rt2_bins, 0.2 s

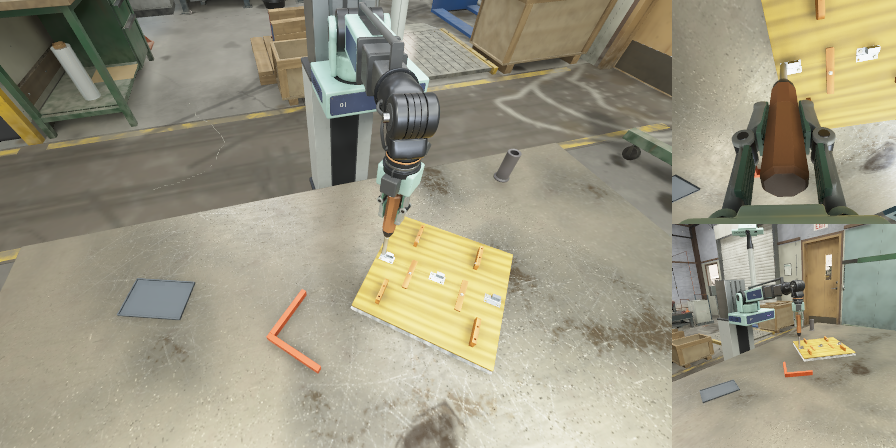R 640 -107 178, 1 -1 -100, 77 64 1, 27. Base. Camera 1029 -334 670, -61 16 -77, 26 96 -1

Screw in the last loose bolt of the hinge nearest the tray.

0 128 128 128 128 128 128 228 128 128 128
